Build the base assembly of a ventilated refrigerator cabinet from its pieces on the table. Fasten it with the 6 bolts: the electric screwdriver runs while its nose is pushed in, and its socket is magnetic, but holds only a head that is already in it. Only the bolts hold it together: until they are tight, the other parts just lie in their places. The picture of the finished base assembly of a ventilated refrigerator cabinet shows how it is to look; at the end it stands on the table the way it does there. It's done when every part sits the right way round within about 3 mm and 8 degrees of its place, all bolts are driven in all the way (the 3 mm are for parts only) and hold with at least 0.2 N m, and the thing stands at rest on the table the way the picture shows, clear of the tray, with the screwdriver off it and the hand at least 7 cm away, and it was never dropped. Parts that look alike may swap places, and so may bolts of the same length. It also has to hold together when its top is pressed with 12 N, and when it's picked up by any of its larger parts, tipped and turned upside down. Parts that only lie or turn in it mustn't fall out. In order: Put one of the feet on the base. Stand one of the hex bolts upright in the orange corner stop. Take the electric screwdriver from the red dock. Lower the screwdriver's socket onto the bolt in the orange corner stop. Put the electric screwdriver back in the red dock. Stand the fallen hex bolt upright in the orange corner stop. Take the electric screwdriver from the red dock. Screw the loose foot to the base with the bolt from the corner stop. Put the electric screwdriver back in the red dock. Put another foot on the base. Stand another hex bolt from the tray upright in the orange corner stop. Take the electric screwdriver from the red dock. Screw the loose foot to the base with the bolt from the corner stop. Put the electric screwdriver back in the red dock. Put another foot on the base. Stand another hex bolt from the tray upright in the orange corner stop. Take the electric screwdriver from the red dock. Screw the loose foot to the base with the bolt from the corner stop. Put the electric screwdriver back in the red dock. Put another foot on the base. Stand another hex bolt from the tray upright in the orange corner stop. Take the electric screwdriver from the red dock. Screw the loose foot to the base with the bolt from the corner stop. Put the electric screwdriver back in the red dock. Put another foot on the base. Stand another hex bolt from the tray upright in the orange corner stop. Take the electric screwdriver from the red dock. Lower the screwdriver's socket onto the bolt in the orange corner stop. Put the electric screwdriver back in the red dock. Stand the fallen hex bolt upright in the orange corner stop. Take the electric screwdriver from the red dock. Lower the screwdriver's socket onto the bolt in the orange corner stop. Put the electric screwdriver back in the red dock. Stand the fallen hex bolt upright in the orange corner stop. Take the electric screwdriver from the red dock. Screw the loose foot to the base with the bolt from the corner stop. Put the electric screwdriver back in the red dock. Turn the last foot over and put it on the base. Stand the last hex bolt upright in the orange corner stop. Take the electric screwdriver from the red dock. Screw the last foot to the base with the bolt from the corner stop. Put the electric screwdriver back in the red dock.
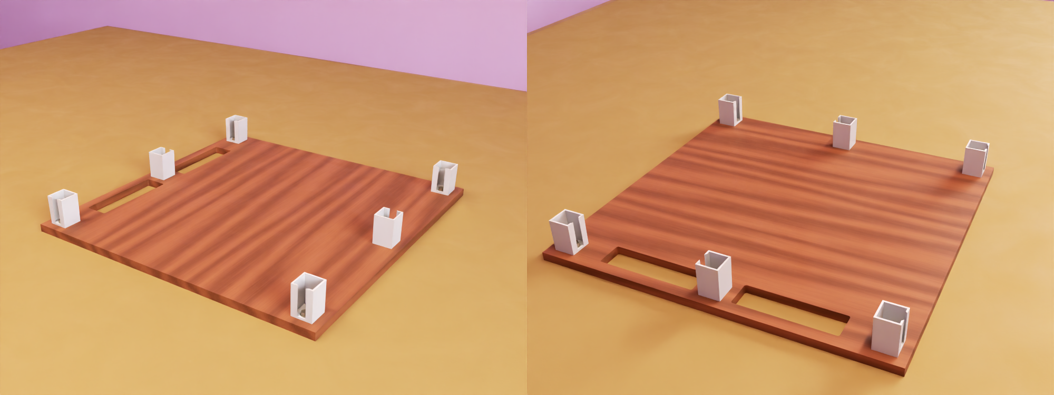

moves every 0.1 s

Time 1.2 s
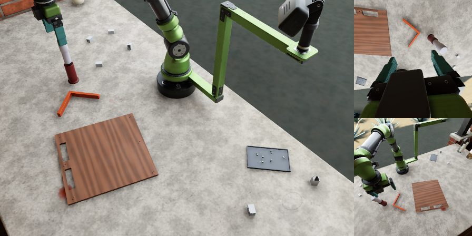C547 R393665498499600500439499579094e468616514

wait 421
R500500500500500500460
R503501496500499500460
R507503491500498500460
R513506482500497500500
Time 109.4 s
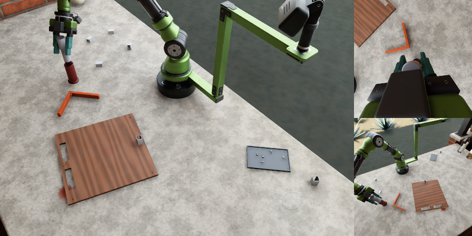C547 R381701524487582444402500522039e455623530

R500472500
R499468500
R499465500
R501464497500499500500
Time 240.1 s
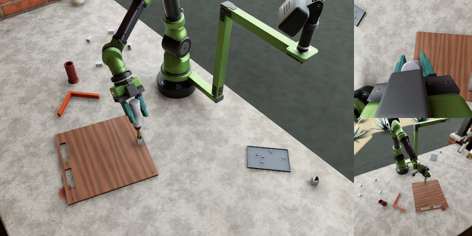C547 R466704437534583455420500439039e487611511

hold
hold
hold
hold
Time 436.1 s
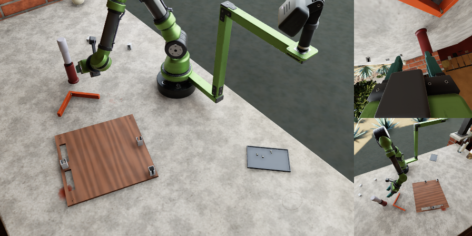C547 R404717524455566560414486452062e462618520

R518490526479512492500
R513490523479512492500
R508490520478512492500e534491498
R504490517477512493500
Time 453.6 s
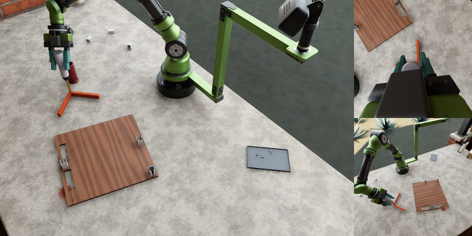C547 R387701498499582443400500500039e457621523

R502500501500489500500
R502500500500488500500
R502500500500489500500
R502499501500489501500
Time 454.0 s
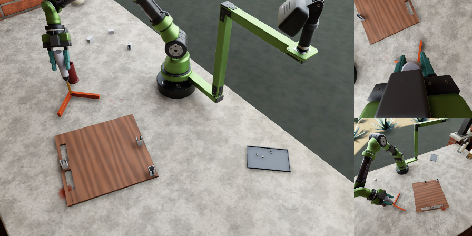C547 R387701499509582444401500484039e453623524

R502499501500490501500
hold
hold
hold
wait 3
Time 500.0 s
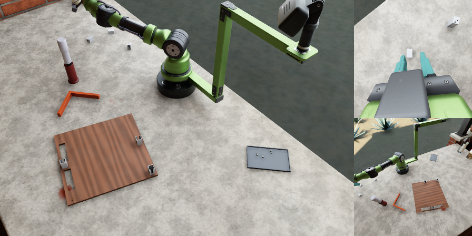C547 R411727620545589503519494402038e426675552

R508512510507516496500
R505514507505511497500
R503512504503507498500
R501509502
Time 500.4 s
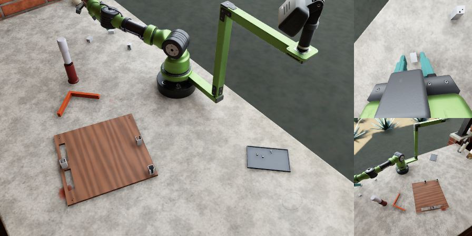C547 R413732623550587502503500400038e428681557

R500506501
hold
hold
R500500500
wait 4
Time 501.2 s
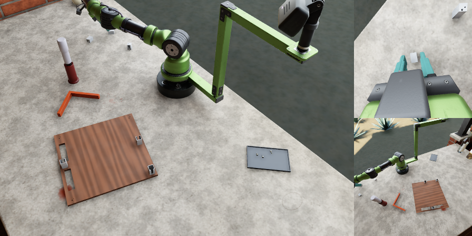C547 R413733623549587502504500400038e428682558

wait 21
R500502500
R500504500
R500507499
R500510499
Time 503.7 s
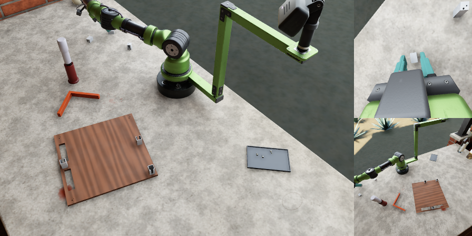C547 R413735623549587502504500400038e428682557

R500511499
R501511500
R500508500
R500505500
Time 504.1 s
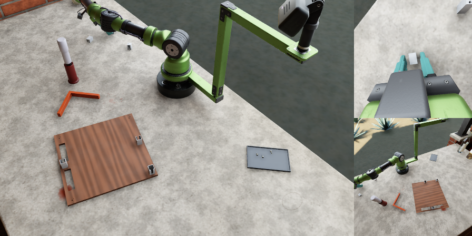C547 R413739623549587502504500400038e428685557

hold
R500501500
R499500500500500500462
hold
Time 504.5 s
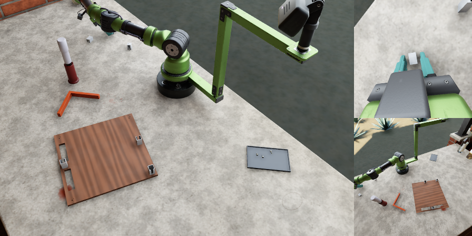C547 R413740623549587502504500400038e428685557

hold
hold
hold
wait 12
R500499500
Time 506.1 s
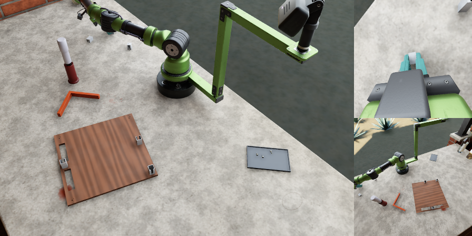C547 R413740623549587502504500400018e428685557

R500496499
R497491496499499501500
R492487491497497502500
R484484483495494503500
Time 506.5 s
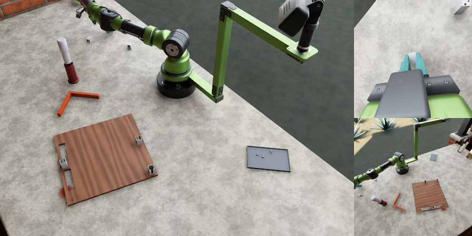C547 R411736621548588501506498400018e427682556

R476483474493491504500e495489487
R471483467490489505500
R469485461489488507500
R469487457488488508500
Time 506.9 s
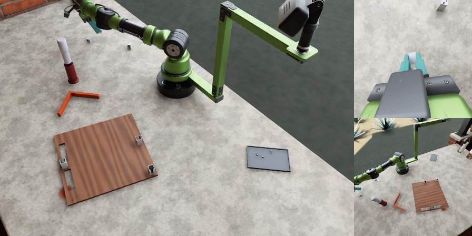C547 R399729607541591496522486403018e425676549

R469488456487487507500
R469488455487487507500
R470489454487488508500
R472491453486488508500
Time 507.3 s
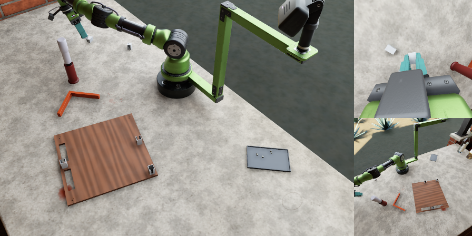C547 R386724587532594486542472414018e424670542

R473493453486487508500
R474494452486488508500
R475495451486488508500e497499487
R477496451487488508500
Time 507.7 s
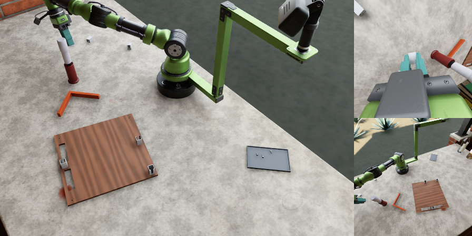C547 R375721566525592472562462431018e423668537

R478496449486488508500
R479496448486488508500
R481498448486488509500
R484499448486488509500
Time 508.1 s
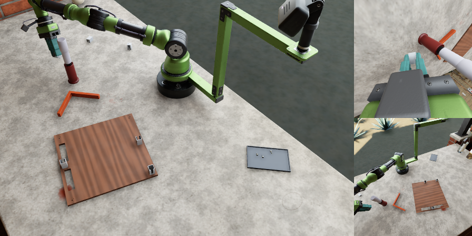C547 R366720544521588457577458452018e422668531

R487500447486489509500
R490501446487489509500
R493502445487488509500
R496504445487488509500
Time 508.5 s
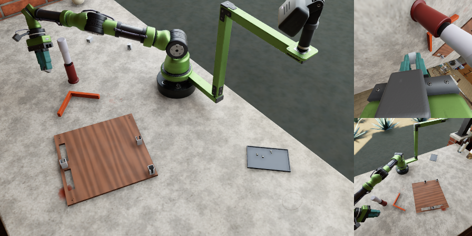C547 R361720520518580444589462476018e422667522

R499505445487489509500e501498472
R503505445487489509500
R507505446488489508500
R511505447489490508500
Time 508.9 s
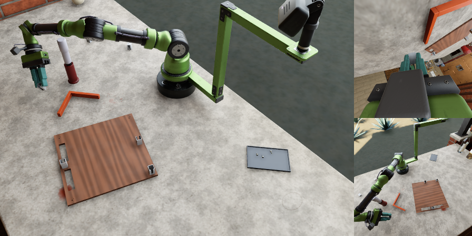C547 R362723496519571432596472498018e423665510

R514506448489490508500
R517505449489489507500
R520505451490489507500e509495475
R524505452490490507500
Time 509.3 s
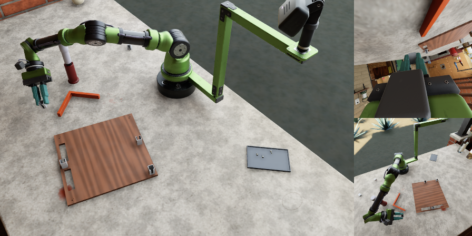C547 R370725473523562425597485517018e427662499

R527506454490490506500
R528507457491491505500
R527509462492492505500
R523511469494493504500
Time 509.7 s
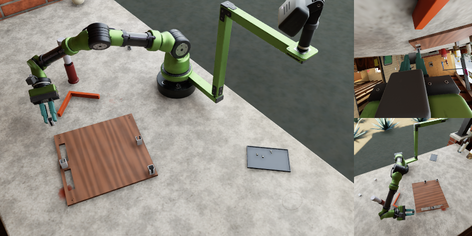C547 R382728454529553420595497532018e432659490

R516513478496495502500e504506487
R510512487497497501500
R504510495
R501507499
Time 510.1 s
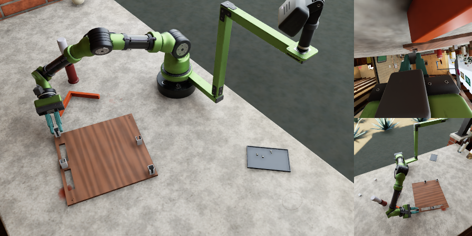C547 R387733448532550419593500537018e433661486

hold
hold
hold
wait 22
R500501500
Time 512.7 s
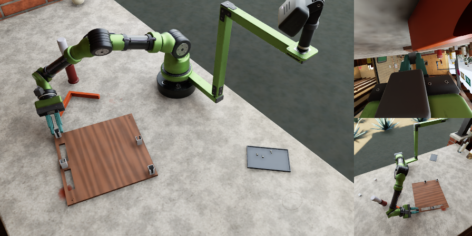C547 R387734448532550419593500537018e432662486

R500502499
R499503499
R499503499
R500503500
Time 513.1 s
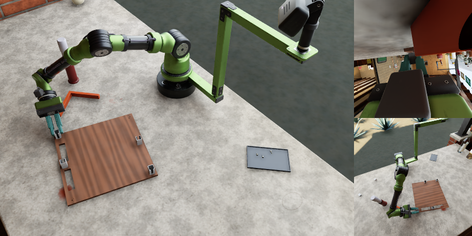C547 R387735447532550419593500537018e432663486

R500503500
R500503500
hold
R500501500
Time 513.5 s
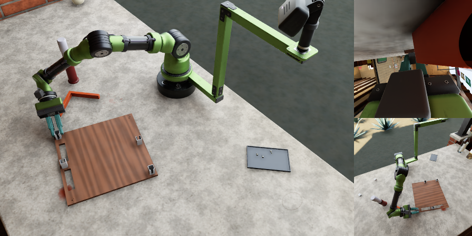C547 R387736447532550419593500537018e432663486

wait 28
R500501500500500500516
hold
hold
hold
hold
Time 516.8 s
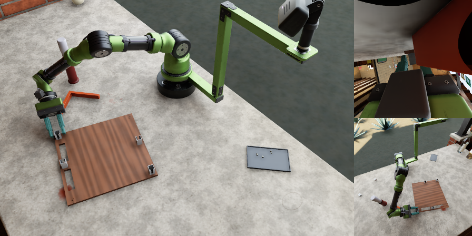C547 R387737447532550419593500537034e432664486

hold
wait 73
R500499500
R499496502
R498493504
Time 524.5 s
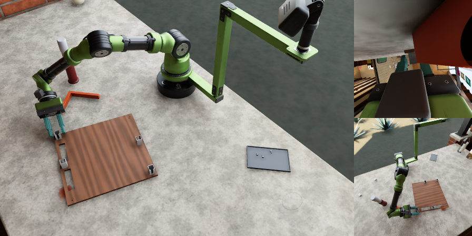C547 R386736448532550419593500537034e432663487

R497488507
R498484508500499501490
R501482508500497503500
R507482506500493505500
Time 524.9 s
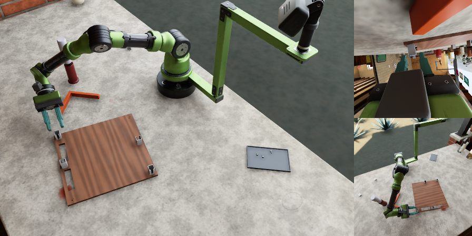C547 R386730451532551420592502538034e432659489

R516485501499489508500
R524489497498485512500
R529492493498481514500
R532493492497479515500
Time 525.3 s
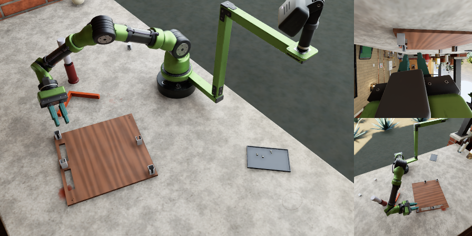C547 R395724450540555426580518557024e437650488

R533494492496478515500
R533494492496478514500
R533495492495477514500e517484494
R533495493495477514500
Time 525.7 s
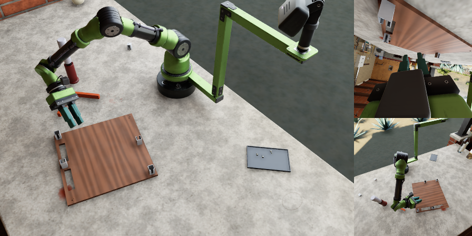C547 R410722447550560438551538577024e444642486

R533495493494478513500
R533495492493478512500
R533495493493477512500
R533495493493477511500
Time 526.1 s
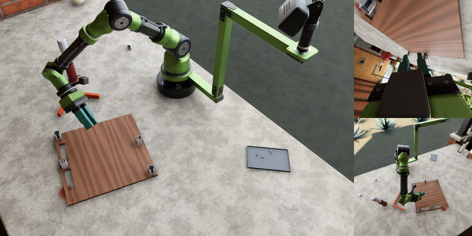C547 R424720443556565450514552584024e452635486

R533495493493477511500
R533496494492477511500
R533496494491477510500
R532497494491477510500
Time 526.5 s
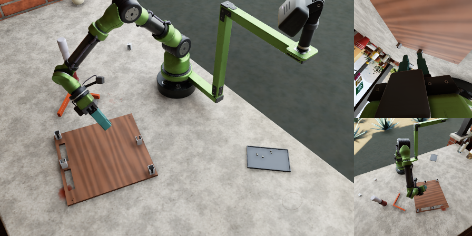C547 R439718441561570462476562575024e460629486

R532497494491477509500
R532497494491477509500
R532497494491477509500
R532497495491477508500
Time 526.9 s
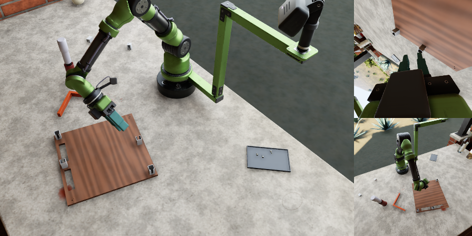C547 R453717438562574474444565552024e466625488

R532497495490477507500e516493500
R531498495490476507500
R531499495490476507500
R531499494490477507500
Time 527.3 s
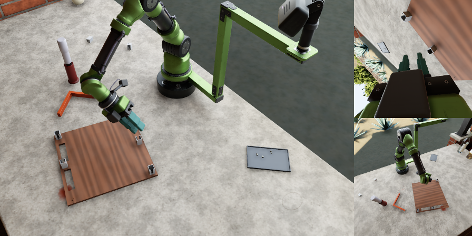C547 R467716436561578484424563518024e473622488

R531499495490477506500
R530500495490476506500
R530500495490476506500
R531500495490476505500
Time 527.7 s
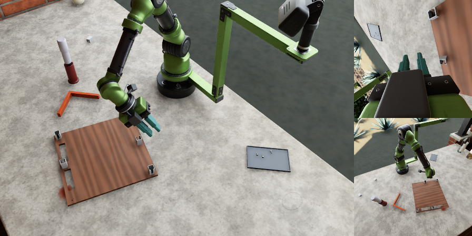C547 R480716433557582494419555480024e478620489

R531501495490476504500
R531502495490476505500
R530502496490476505500
R530502496491476504500
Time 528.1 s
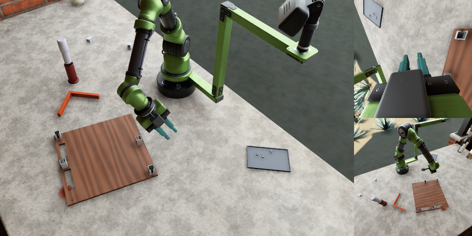C547 R494716431552586501430543444024e482619489

R530502496491476504500
R530503496490476504500
R530502496490476503500
R530503496491476503500
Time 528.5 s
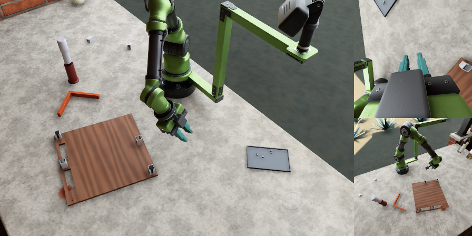C547 R507717430545589507454530417024e486619487

R529503496491475503500
R529504496491475503500
R529504496491476503500e513503493
R529504496492476503500
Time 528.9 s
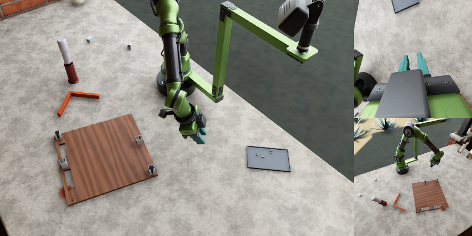C547 R520719428538592510487516402024e490620484

R529504497492475503500
R528505497492475503500
R528505496492475503500
R528505496492475503500
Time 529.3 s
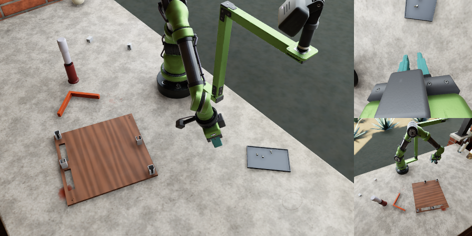C547 R533721426529595512525505403024e495622480

R528505496492475503500
R528506496493475503500
R528506497493475503500
R528506497493474503500e508510487
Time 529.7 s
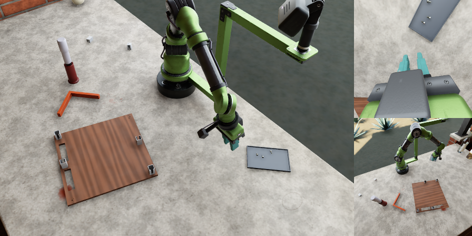C547 R545724425520597511559497420024e501625475

R527507497493474503500e505513485
R527507496494475503500e505514484
R527506496494475503500e507516483
R527506496494475503500e507517483
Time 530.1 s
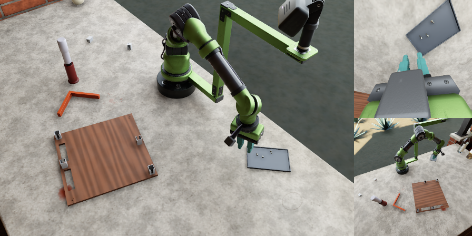C547 R557726423511599507586494449024e504632468

R527507497495474504500e510519483
R527508497495475504500e512520483
R524509497495477504500e511521484
R521511497496480503500e510521485
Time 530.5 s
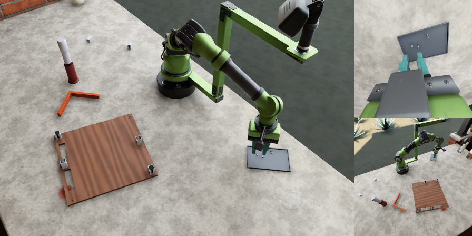C547 R569730422503600503599498485024e508640461

R515514498497486502500e507520487
R510515499498491501500e504517489
R505512499
R502508499500499500500e499509494
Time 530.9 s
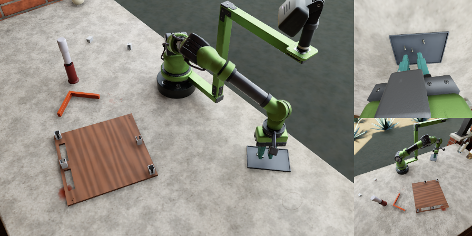C547 R573736421500600500600500500024e511648456

R500505500
hold
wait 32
R500500500500500500497
hold
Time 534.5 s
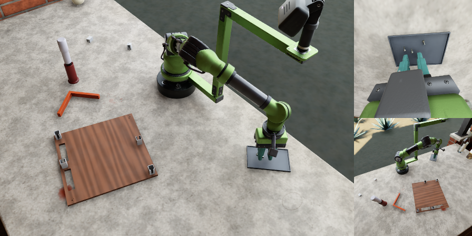C547 R573737421500600500600500500024e510649455

R500502500e498504497
R500504500
R499505500500500500497e496507496
R499505500
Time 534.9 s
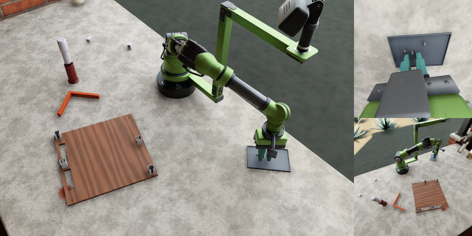C547 R573739421500600500600500500019e509651454

R500506500500500500497e496508495
R500506500
R500505500500500500497e497507496
R500503500
